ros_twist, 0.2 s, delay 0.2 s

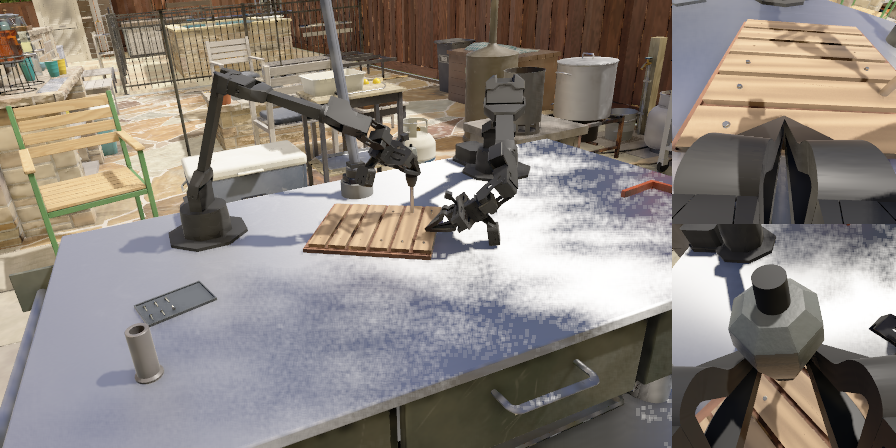R 256 56 135, -12 70 -71, 98 17 0, 31. L 393 29 32, -50 -65 -57, -79 61 0, 0. Camera 1384 -551 574, -86 29 -41, 35 93 -8

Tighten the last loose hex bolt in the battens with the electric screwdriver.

right_twist: {linear: {x: 0.001, y: 0.000, z: 0.003}, angular: {x: 0.00, y: 0.00, z: 0.00}}
right_gripper: {position: 0.026}
left_twist: {linear: {x: 0.000, y: 0.000, z: 0.000}, angular: {x: -0.01, y: 0.01, z: 0.00}}
left_gripper: {position: 0.000}
